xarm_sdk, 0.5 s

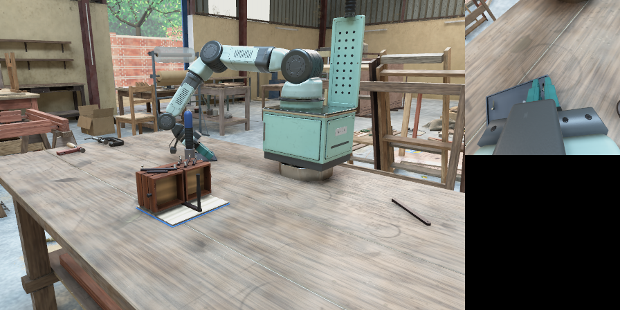R 134 -381 22, -54 55 -64, 71 70 0, 12. Camera 1030 668 389, -68 -69 -26, -71 70 -1
arm.set_servo_cartesian([133.9, -381.5, 22.4, 179.6, -50.1, 134.9])
arm.set_gripper_position(110)

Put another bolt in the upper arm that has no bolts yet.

arm.set_servo_cartesian([133.9, -381.5, 21.3, 179.6, -50.0, 134.9])
arm.set_gripper_position(91)
